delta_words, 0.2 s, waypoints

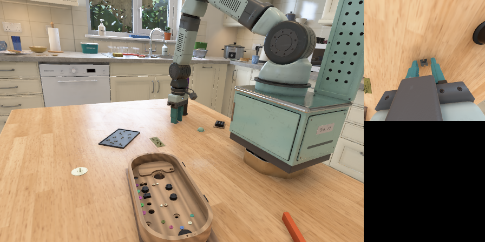R -2 352 967, -1 100 0, 53 0 85, 34. Camera 370, 2 35 94, 100 -7 0

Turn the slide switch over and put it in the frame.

R right 0 tipright 1 close 7
